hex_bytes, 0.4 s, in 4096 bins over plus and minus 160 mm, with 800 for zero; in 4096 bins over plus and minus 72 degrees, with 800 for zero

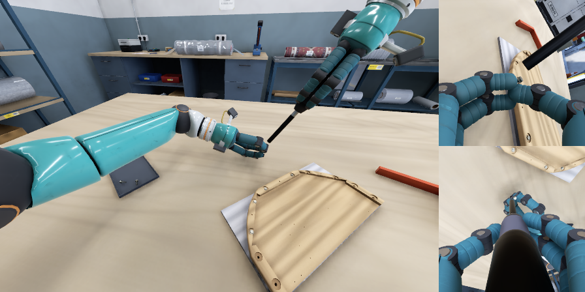R 186 98 306, -43 90 5, -51 -20 -84, 18, tips 0 -17 144, 12 19 146, -12 17 146. L 121 239 302, 93 32 -17, 13 -74 -66, 0, tips 0 5 129, 12 -4 130, -12 -3 130. Base. Head 12 36. Camera 297, 0 59 81, 100 0 0

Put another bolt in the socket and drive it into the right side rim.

834859841800800800F8A800800800800800800800800800800800800800800800FF2800800800800800800800800800800800800800800
